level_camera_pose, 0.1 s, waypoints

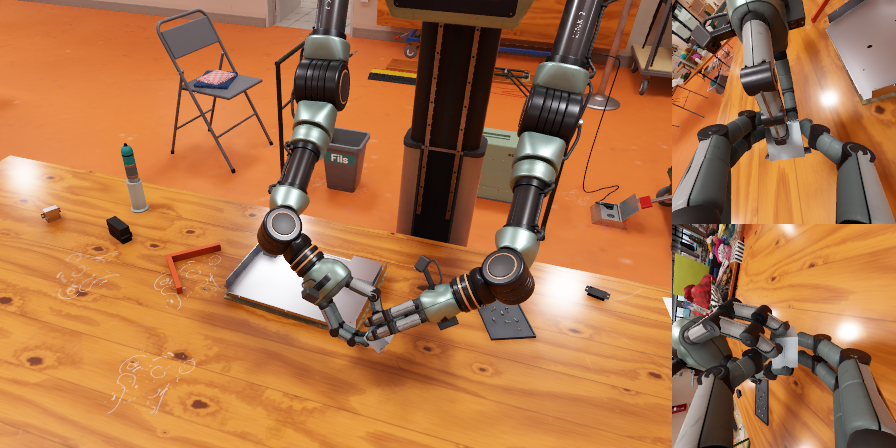R 72 679 663, 70 55 -46, -65 76 -8, 23, tips 0 -20 145, 12 20 146, -12 20 146. L 82 675 665, -85 52 3, 38 58 72, 30, tips 0 25 146, 12 -18 145, -12 -26 147. Base. Camera 827, 1 57 82, 100 -2 0
R518670416570555454435576492023t500500500i500500500m500500500 L520669416415552503538558572030t500500500i500500500m500500500 B500500500

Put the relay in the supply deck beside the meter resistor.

R518670416570554454435576491008t500516494i500488496m500488496 L521669416415552503538558572054t500512500i500484501m500490500 B500501500
